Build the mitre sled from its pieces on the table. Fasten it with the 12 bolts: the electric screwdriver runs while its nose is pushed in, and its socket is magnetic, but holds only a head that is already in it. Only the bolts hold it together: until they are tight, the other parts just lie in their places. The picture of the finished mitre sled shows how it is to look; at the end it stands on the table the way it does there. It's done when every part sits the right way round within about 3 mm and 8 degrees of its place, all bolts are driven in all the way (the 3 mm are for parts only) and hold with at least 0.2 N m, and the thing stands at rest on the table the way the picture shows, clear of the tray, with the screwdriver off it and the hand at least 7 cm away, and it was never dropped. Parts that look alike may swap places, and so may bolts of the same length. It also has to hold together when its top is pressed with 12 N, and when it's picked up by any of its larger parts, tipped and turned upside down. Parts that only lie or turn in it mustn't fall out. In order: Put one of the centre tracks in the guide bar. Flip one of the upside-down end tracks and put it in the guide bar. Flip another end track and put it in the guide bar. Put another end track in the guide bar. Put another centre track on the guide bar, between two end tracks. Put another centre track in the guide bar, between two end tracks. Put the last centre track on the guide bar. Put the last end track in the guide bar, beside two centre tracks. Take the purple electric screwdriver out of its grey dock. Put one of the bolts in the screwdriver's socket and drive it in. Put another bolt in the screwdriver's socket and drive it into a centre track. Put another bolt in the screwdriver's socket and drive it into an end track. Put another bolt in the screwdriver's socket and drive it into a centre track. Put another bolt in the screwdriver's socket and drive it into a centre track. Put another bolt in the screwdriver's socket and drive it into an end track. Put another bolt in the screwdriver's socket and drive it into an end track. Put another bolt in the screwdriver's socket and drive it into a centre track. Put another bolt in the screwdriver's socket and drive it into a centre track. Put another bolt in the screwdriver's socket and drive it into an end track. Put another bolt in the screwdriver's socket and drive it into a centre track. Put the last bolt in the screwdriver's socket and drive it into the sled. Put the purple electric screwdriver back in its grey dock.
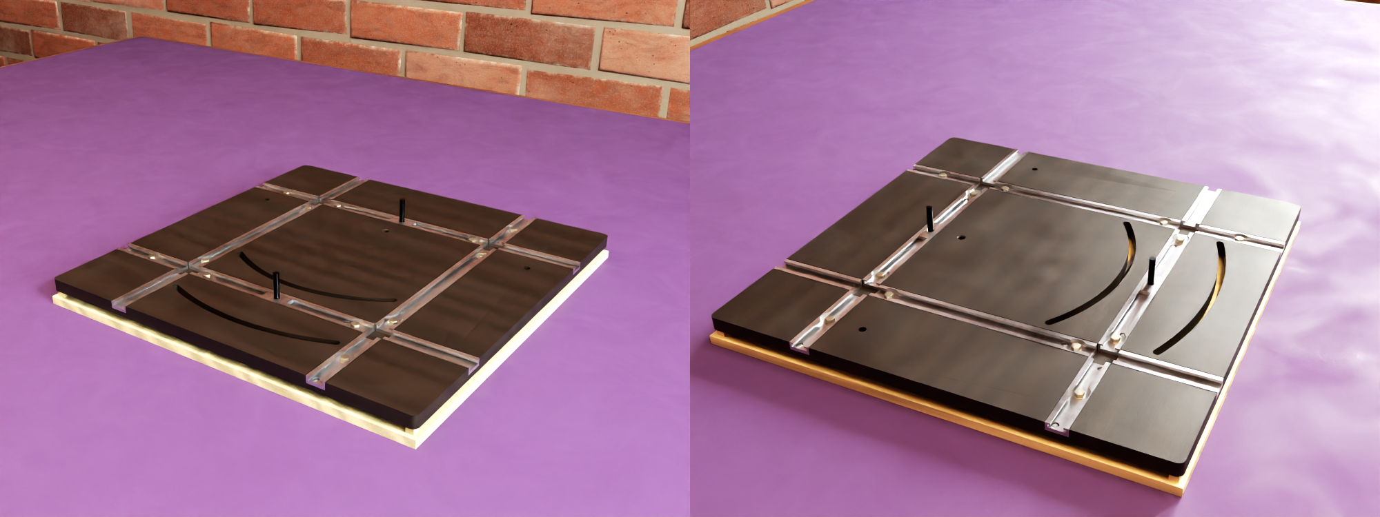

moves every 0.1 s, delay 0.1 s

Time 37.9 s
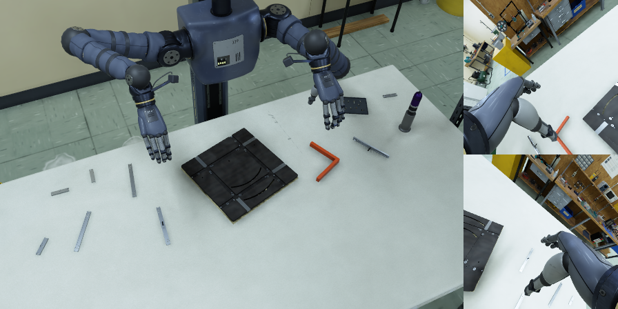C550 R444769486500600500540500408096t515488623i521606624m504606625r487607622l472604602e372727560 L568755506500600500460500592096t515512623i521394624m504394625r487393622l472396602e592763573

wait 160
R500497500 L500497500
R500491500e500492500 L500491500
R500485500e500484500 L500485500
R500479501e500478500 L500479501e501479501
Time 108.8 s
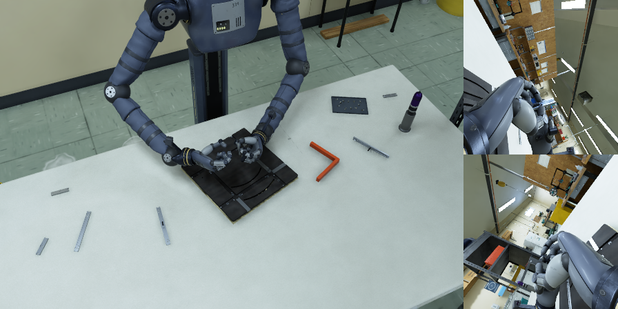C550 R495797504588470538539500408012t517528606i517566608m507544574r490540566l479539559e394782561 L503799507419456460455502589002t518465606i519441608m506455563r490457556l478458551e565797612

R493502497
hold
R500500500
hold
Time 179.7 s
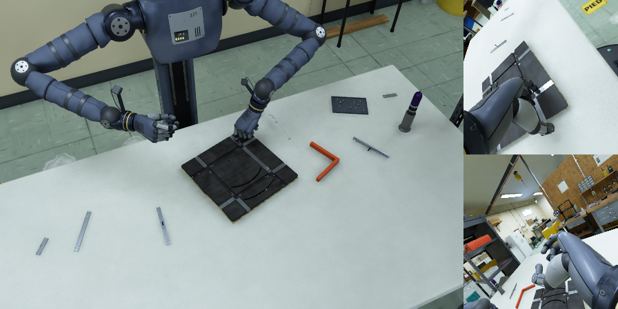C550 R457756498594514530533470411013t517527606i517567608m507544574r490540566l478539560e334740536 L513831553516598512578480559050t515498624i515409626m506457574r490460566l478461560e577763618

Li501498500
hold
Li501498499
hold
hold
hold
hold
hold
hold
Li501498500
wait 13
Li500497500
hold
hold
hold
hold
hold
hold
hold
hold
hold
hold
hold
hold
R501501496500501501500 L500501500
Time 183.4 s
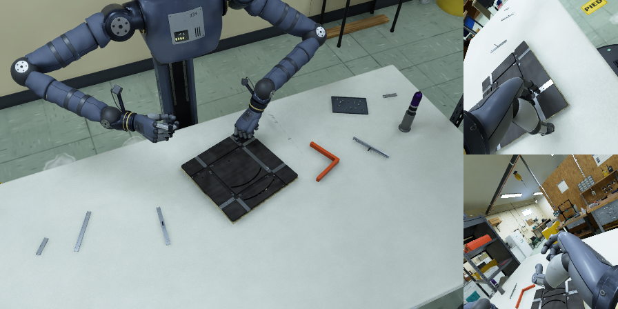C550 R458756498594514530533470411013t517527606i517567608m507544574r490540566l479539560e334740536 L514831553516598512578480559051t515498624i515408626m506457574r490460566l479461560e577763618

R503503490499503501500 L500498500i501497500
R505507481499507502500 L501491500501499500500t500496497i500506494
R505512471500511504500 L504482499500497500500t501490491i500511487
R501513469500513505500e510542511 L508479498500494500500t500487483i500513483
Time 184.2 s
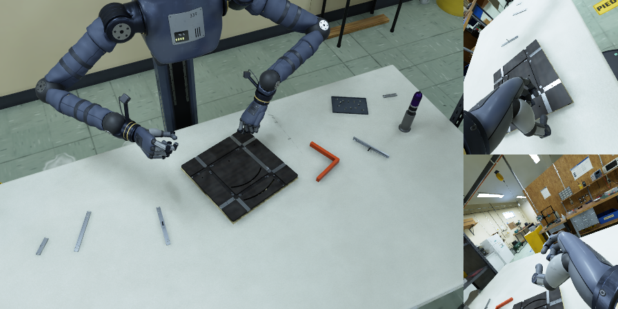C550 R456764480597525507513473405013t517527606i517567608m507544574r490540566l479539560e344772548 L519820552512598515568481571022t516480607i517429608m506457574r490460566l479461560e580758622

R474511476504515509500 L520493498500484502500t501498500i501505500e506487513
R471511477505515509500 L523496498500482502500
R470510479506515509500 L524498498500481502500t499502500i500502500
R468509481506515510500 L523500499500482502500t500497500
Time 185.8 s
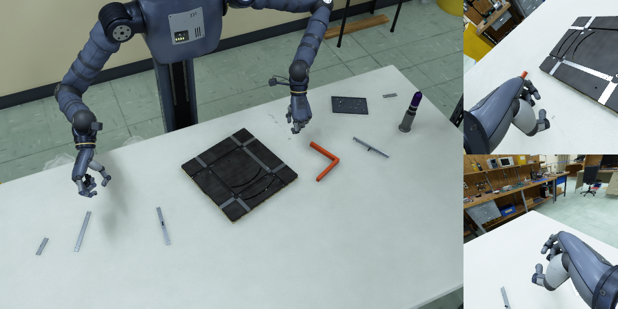C550 R396787451551576459438500422013t517527606i517567608m507544574r490540566l479539560e351782557 L557818550484598508469487594013t517473607i517434608m506457574r491460566l479461560e584744642

R466517494508516506500 L522499498498482501500
R468517494508516506500 L522500499499481501500
R469517494507516506500e502498490 L522500499499481501500
R469518494507516505500 L522500499498482500500
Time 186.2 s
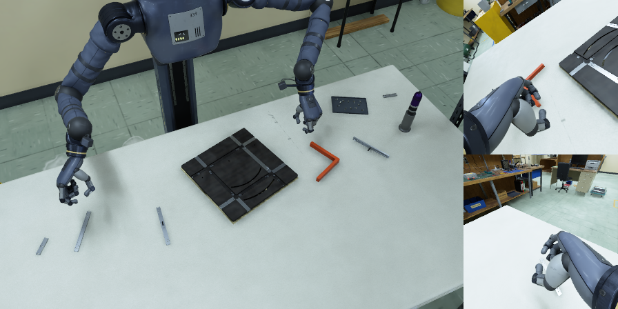C550 R381795448534584458421502439013t517527606i517567608m507544574r490540566l479539560e352782554 L567817550481598501444488582013t517473607i517434608m506457574r491460566l479461560e583744644

R469520495507517504500 L521500500498482500500
R471522495507518504500 L521500499498482500500
R472523495507518504500 L521501499498481500500
R474522496506517503500 L521501499498481500500
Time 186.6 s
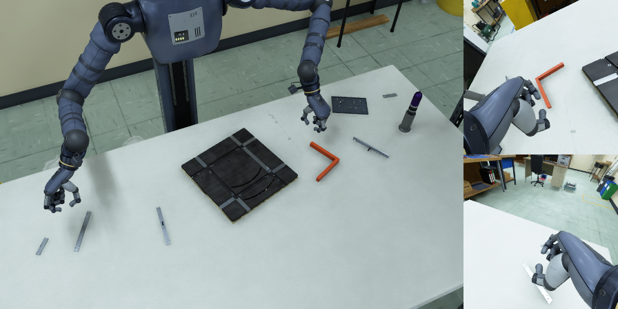C550 R367805446518590461408502462013t517527606i517567608m507544574r490540566l479539560e356783549 L576817549482598493423491564013t517473607i517434608m506457574r491460566l479461560e583744644

R476521497505517502500 L521500500498482500500
R478522497505517502500e510500486 L521500500498482500500
R478523496505518502500 L522500499498481500500
R478524497504519502500 L522500499498482499500
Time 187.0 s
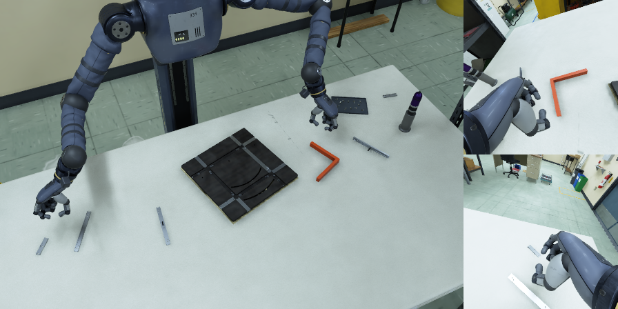C550 R356815445506593465401502487013t517527606i517567608m507544574r490540566l479539560e361783543 L585817549485598485409492540013t517473607i517434608m506457574r491460566l479461560e583746643

R479525498503518501500 L522500499499482499500e500504493
R481526499503517501500 L521500500499482499500
R483526499503516501500 L522500500498481499500
R489525500502512501500 L522500499498481499500
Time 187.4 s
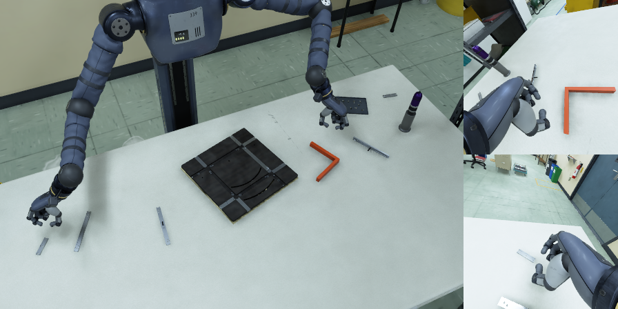C550 R347826444496595469401500513013t517527606i517567608m507544574r490540566l479539560e368783537 L595818548491597479401494514013t517473607i517434608m506457574r491460566l479461560e582749640

R494521500501508500500 L522499498498482499500
R498515500 L521498498498482498500
R500510500 L521497499499481498500
L521497499499481499500
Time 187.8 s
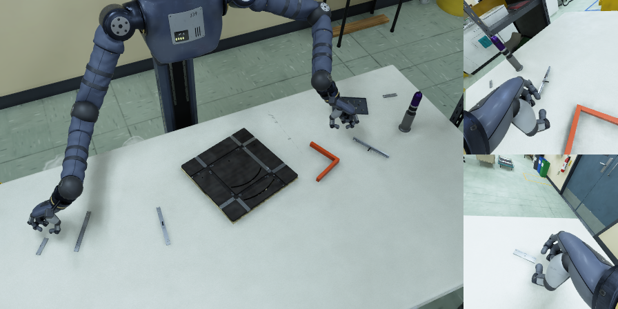C550 R346833444494595470402500520013t517527606i517567608m507544574r490540566l479539560e371784534 L605817548499597475401496486013t517473607i517434608m506457574r491460566l479461560e582753635

R500501500 L521498499499482498500
L520498499499482498500
L520498499499482498500
L521498499499482498500
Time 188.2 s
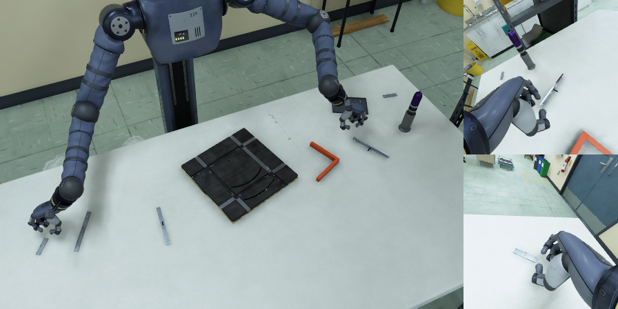C550 R346834444494595470402500520013t517527606i517567608m507544574r490540566l479539560e371784534 L614816547508596474409497459013t517473607i517434608m506457574r491460566l479461560e580757629

L521498499499481498500e498505481
L520498499499481498500
L520498498500482498500
L520498498500482498500
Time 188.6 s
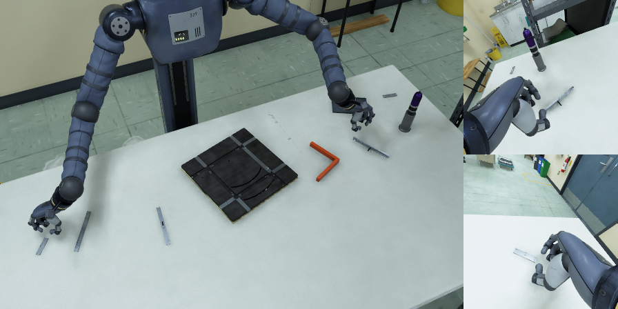C550 R346834444494595470402500520013t517527606i517567608m507544574r490540566l479539560e371784534 L624815547518596477423499436013t517473607i517434608m506457574r491460566l479461560e579760620

L519498498500484498500
L513498498500488498500
L508498499500492498500
L504499500
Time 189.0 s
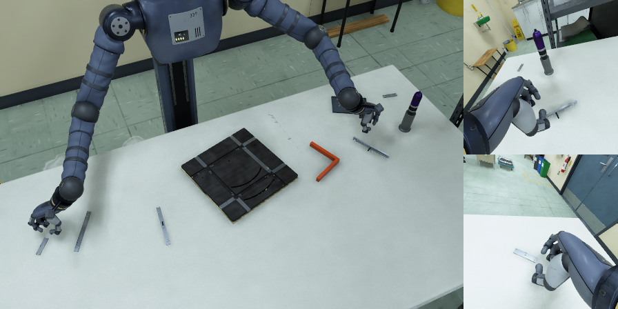C550 R346834444494595470402500520013t517527606i517567608m507544574r490540566l479539560e371784534 L630814546524595481437500422013t517473607i517434608m506457574r491460566l479461560e577761612

hold
hold
L500500500
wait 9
R498501498500500501500
R497502495500500502500
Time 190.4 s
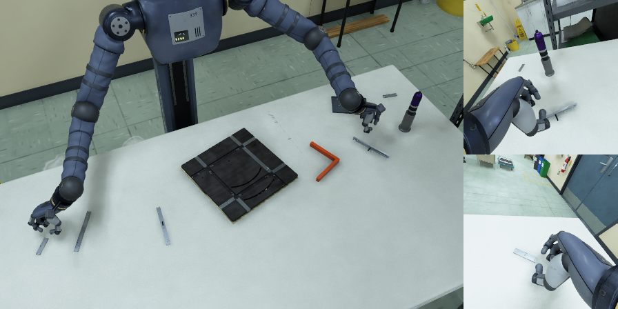C550 R346834444494595470402500520013t517527606i517567608m507544574r490540566l479539560e371784534 L630814546525595481437501422013t517473607i517434608m506457574r491460566l479461560e577761611

R495505490500500503500
R493508486500500503500
R492510485501500503500
R493512487501500503500
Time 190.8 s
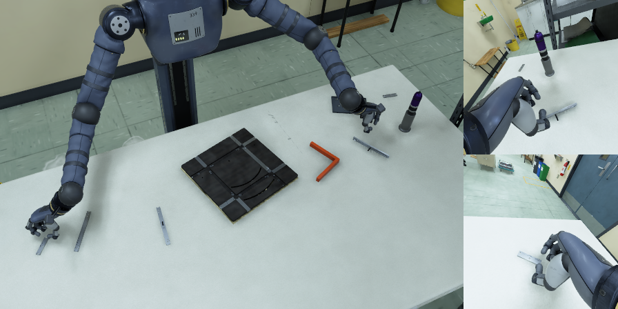C550 R343836439490595470402496520013t517527606i517567608m507544574r490540566l479539560e375780528 L630814546525595481437501422013t517473607i517434608m506457574r491460566l479461560e577761611

R496512492500500503500
R499511497
R500508500
R501505500
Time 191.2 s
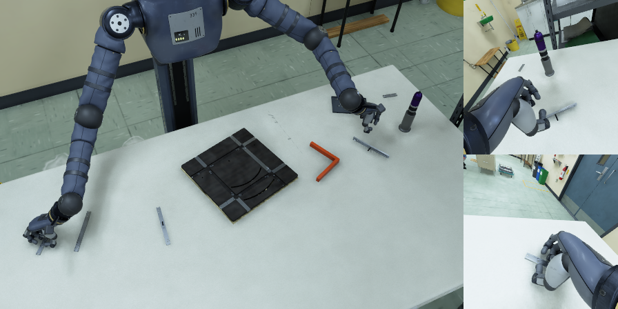C550 R341841436487595471402493520013t517527606i517567608m507544574r490540566l479539560e378778524 L630814546525595481437501422013t517473607i517434608m506457574r491460566l479461560e577761611

R500503500
hold
hold
Rt500502501i500498500
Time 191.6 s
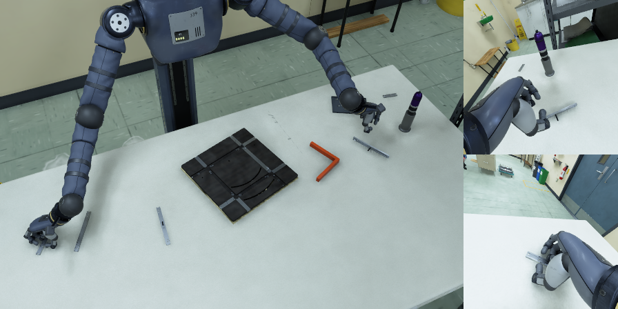C550 R341842436487595471402493520012t517528606i517566608m507544574r490540566l479539560e378778523 L630814546525595481437501422013t517473607i517434608m506457574r491460566l479461560e577761611

Rt500502500i500497499m500500499l500500499
Rt501504499i501495498m500500497r500500497l500500497
R499503500t501506498i501494497l501500497
Ri501495498m500500497r500500497
Rt500504499m500500497r500500497l501501498
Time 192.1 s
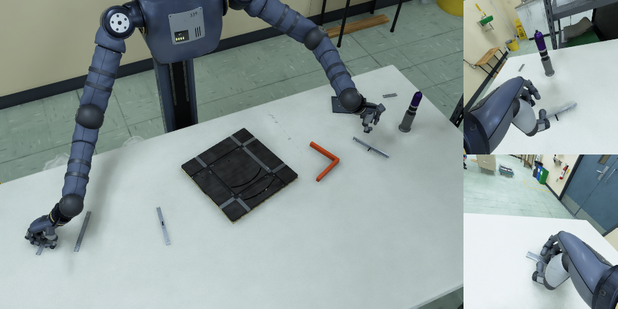C550 R341842436487595471402493520004t518533604i518560605m507544571r490540563l479539557e378778523 L630814546525595481437501422013t517473607i517434608m506457574r491460566l479461560e577761611

Rt500503500i500498500m500500497r500500497l500500498
Rm500500497l500500498
Rt500503500i500497500m500500497r500500497l500500498
Rt500504499i501496499m500500497l500501498
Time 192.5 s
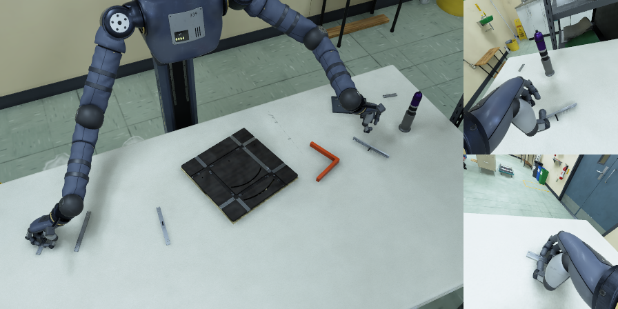C550 R341842436487595471402493520003t518534605i518560606m507544567r490540560l479540554e378778523 L630814546525595481437501422013t517473607i517434608m506457574r491460566l479461560e577761611

Rt500505499i501495499m500500497r500501497l500501498
Rm500500497l500501498
Rm500501498
Rm500501498r499501499l500501499
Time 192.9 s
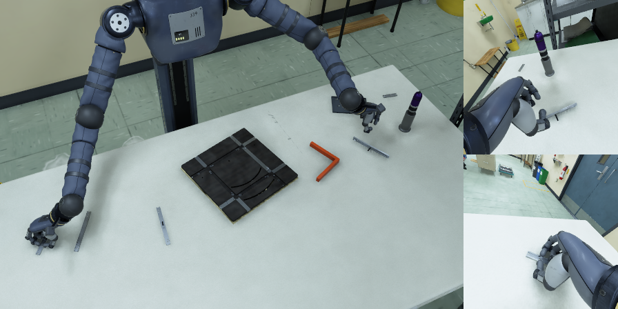C550 R341842436487595471402493520003t518534605i519559607m507545563r490541557l479541552e378778523 L630814546525595481437501422013t517473607i517434608m506457574r491460566l479461560e577761611

hold
Rr499501499
Rr500501499
hold
R499500500
R499497501
R501489502500498500500t500506498i501494498
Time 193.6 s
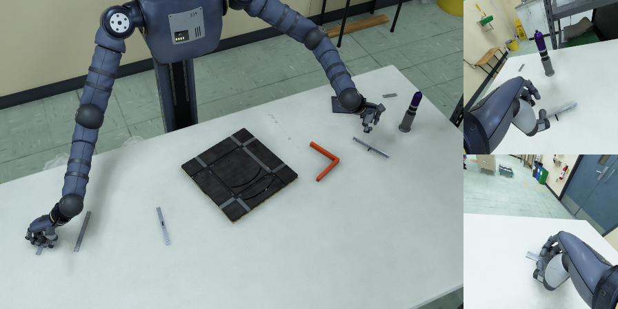C550 R341842436487595471402493520003t518534606i519559607m507545563r490543556l478542551e378778524 L630814546525595481437501422013t517473607i517434608m506457574r491460566l479461560e577761611

R505479504500496500500
R512469507500494500500i501494497
R518462511500490500500t501507497e477508525
R523461514500487499500
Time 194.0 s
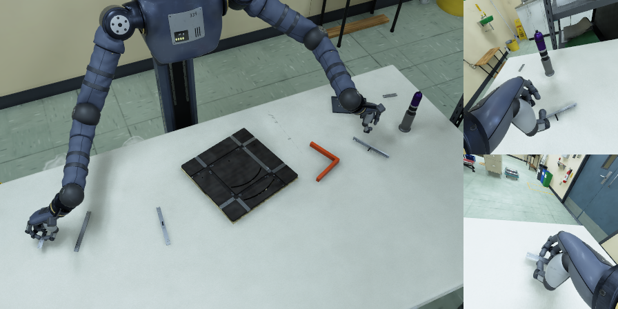C550 R346829439490595470401493511003t518534606i519559608m507545563r490543556l478542551e371782532 L630814546525595481437501422013t517473607i517434608m506457574r491460566l479461560e577761611

R526466515500485499500
R528475515500484499500
R531486517501482499500
R532494518501481499500
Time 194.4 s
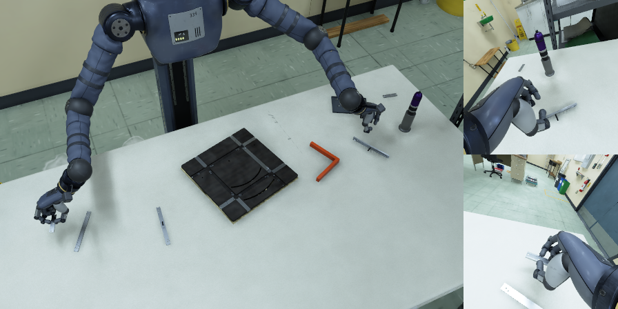C550 R359818446498595468401494486003t518534606i519559608m507545563r490543556l478542551e363785543 L630814546525595481437501422013t517473607i517434608m506457574r491460566l479461560e577761611

R531499518500482500500e486502523
R531501518500482499500
R531501518500482499500
R532501518500482499500
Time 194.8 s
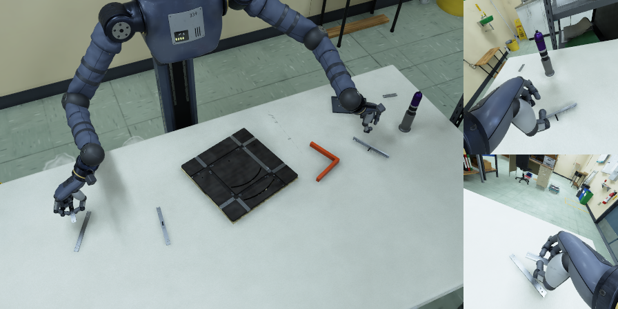C550 R373818454507595469408494460003t518534606i519559608m507545563r490543556l478542551e358786552 L630814546525595481437501422013t517473607i517434608m506457574r491460566l479461560e577761611

R532501518501482499500
R532501517501481499500e489497514
R533501518500481499500
R533500519500482499500
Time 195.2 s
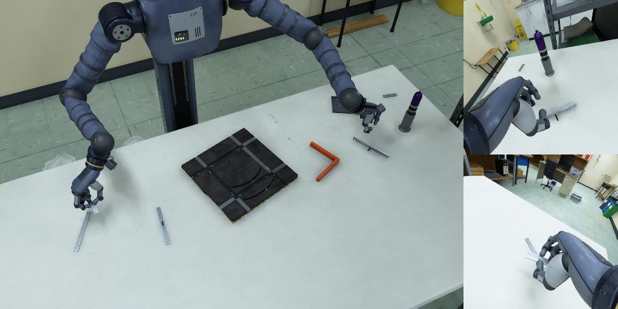C550 R387818462516595473423495436003t518534606i519559608m507545563r490543556l478542551e354785558 L630814546525595481437501422013t517473607i517434608m506457574r491460566l479461560e577761611

R532499518501482499500e491494508
R532500517501481500500
R532500517500481500500
R532500517500482499500
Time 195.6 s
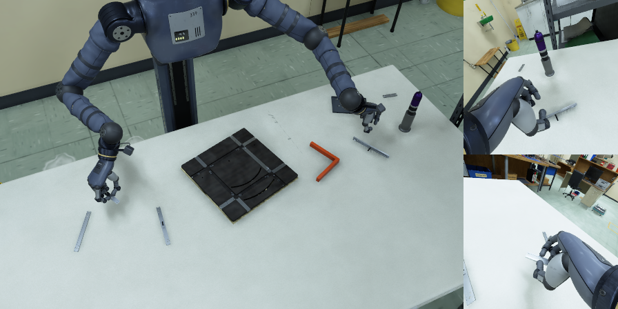C550 R402818470523595479443496418002t518534606i519559608m507545563r490543556l478542551e351783561 L630814546525595481437501422013t517473607i517434608m506457574r491460566l479461560e577761611

R531499517501482499500e493495500
R532499517501482499500
R531499518501482499500
R531499518501482500500
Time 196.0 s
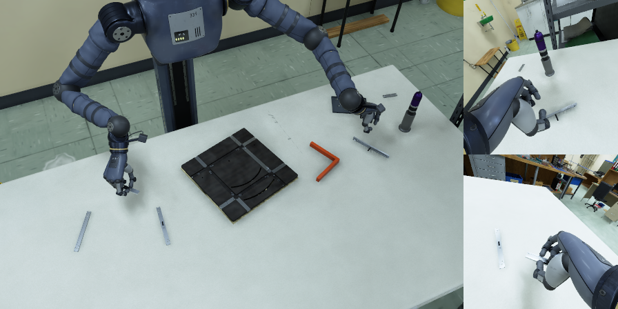C550 R416818478528595487467497406002t518534606i519559608m507545563r490543556l478542551e349782561 L630814546525595481437501422013t517473607i517434608m506457574r491460566l479461560e577761611

R532499517500481500500e496494493
R533499516500481499500
R533500518501481499500
R533500518501482500500
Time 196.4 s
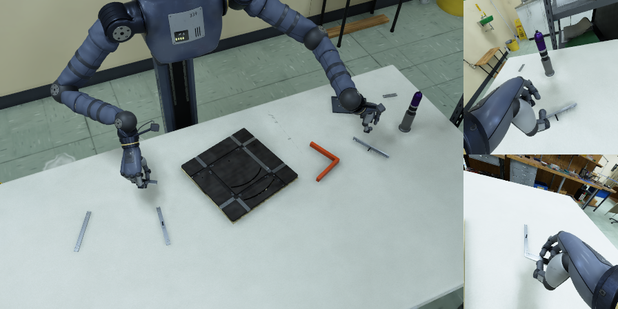C550 R430818486531595496495498400002t518534606i519559608m507545563r490543556l478542551e349780558 L630814546525595481437501422013t517473607i517434608m506457574r491460566l479461560e577761611

R532500517501482500500
R532500516501482499500
R533500516500482499500
R534501517500482500500
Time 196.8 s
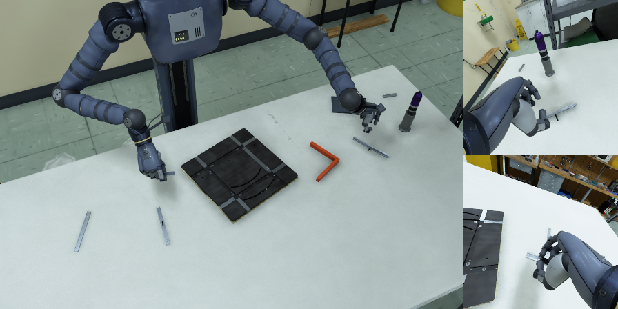C550 R444818494530595505522498402002t518534606i519559608m507545563r490543556l478542551e352781553 L630814546525595481437501422013t517473607i517434608m506457574r491460566l479461560e577761611

R534500518501481500500
R534502518501482500500
R534505517501482500500
R532512517501483500500
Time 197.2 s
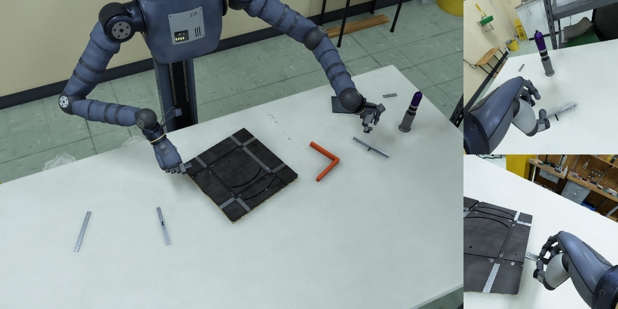C550 R459819502527595514548499412002t518534606i519559608m507545563r490543556l478542551e359784547 L630814546525595481437501422013t517473607i517434608m506457574r491460566l479461560e577761611

R527521515500485500500
R520527512500488499500
R513529507500492499500
R506523503e504503500
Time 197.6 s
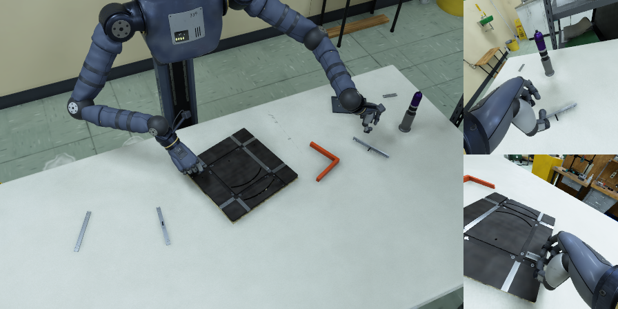C550 R468830508524595519563500423002t518534606i519559608m507545563r490543556l478542551e365787546 L630814546525595481437501422013t517473607i517434608m506457574r491460566l479461560e577761611

R501514501500499500500
R499507501
hold
hold
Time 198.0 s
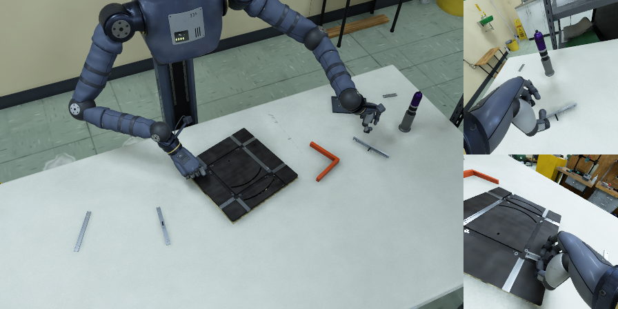C550 R469834508524595519564500423002t518534606i519559608m507545563r490543556l478542551e365788545 L630814546525595481437501422013t517473607i517434608m506457574r491460566l479461560e577761611

R500500500
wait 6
Rt501507496
hold
hold
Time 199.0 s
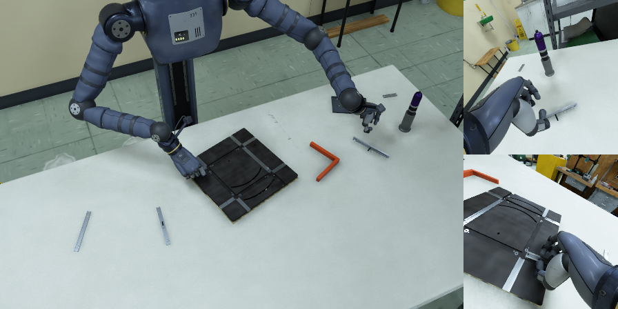C550 R469834508524595519564500423002t518535606i519559608m507545563r490543556l478542551e365788546 L630814546525595481437501422013t517473607i517434608m506457574r491460566l479461560e577761611

hold
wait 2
R499500500501500500500t500503498i500497499
R498501500502501500500t499500500i500499500
R497503500504501500500t500501500
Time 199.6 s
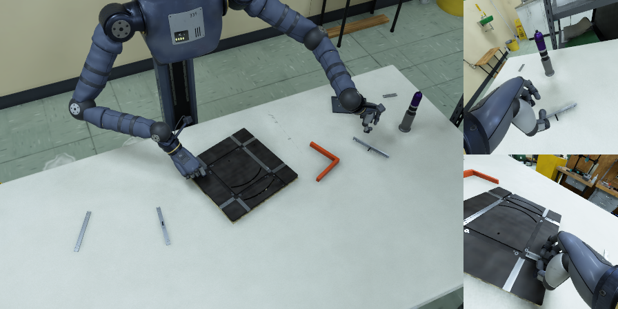C550 R469834508524595520564500423003t518534606i519559608m507545563r490543556l478542551e365788545 L630814546525595481437501422013t517473607i517434608m506457574r491460566l479461560e577761611

R496505501506501500500
R497505501506501500500
R498505501504501500500
R499504500
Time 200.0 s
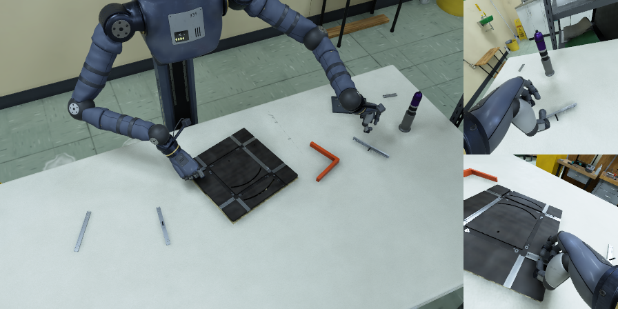C550 R467836509524593527563506422002t518534607i519559608m507545563r490543556l479542551e365787545 L630814546525595481437501422013t517473607i517434608m506457574r491460566l479461560e577761611

R500503500
R501502499500500499500m500500501r500500501
R501502498r500499501l500500501
R501502498
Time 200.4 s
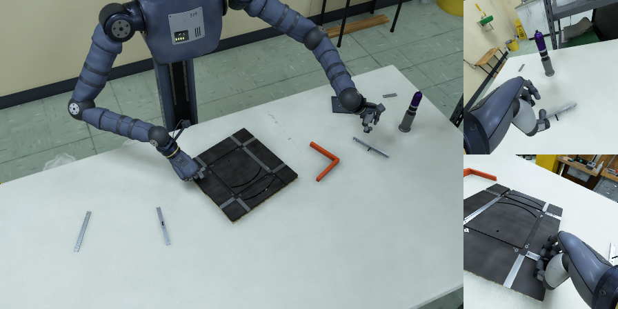C550 R467837509525593528562506422002t519535606i519558608m507545563r490543556l479542551e365787545 L630814546525595481437501422013t517473607i517434608m506457574r491460566l479461560e577761611

R501502498499500500500i500501500m500500501r500499501l500499501
R501502499i500501500
R502501499499500499500
R501501499498500498500m500499501r500500501
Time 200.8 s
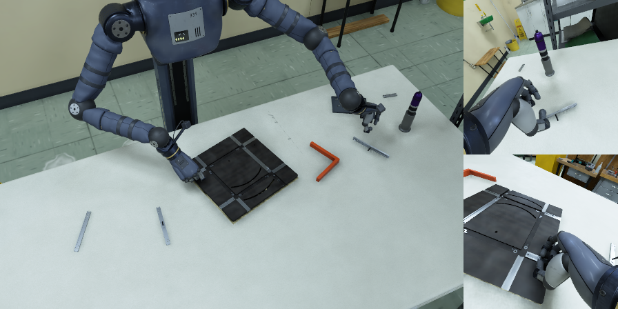C550 R468837508526593527562505422002t518535606i519558607m507545564r490542557l479541552e365787545 L630814546525595481437501422013t517473607i517434608m506457574r491460566l479461560e577761611

R500501499496500497500l500500501
R500501500496500497500
R499501501
R499501501499500499500t499495502i499506501
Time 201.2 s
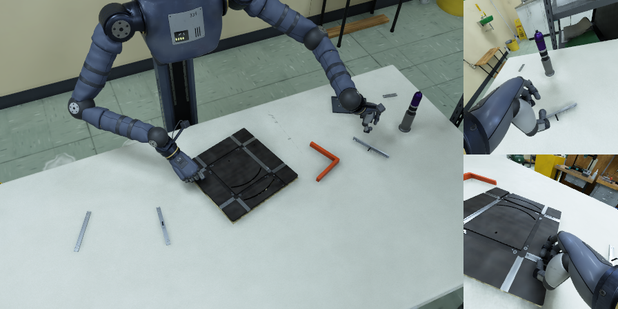C550 R468837508529593522562499422001t519535606i519559607m507544565r490541558l478541553e364788547 L630814546525595481437501422013t517473607i517434608m506457574r491460566l479461560e577761611

R499501501t499494502
R499502502t499493502m500500501
Rt499494501i499503500
Rt499495500i500502500
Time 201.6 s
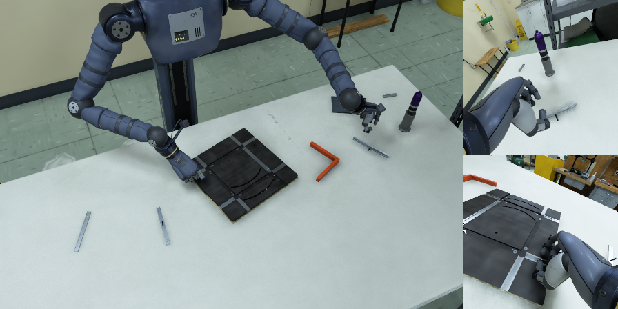C550 R468837508530593522562498422007t518532606i518564608m507544565r490541558l478541553e364788547 L630814546525595481437501422013t517473607i517433608m506457574r491460566l479461560e577761611

R500504500501500501500
hold
Rt499500500i499500500m500500508r500499507l501498506
Rt499504499i500497499m500500506r500499506l501499504
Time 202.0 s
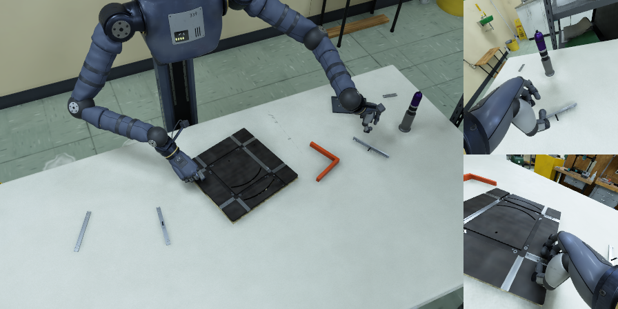C550 R468837508529593522562499422011t518528606i518564607m507544566r490541558l478541554e364788547 L630814546525595481437501422013t517473607i517433608m506457574r491460566l479461560e577761611

Rt500507499i501494499m500500501r500500501l500500501
Ri501495499l500500498
Rl500500498
Ri499500501m500500497r500500497l500501498
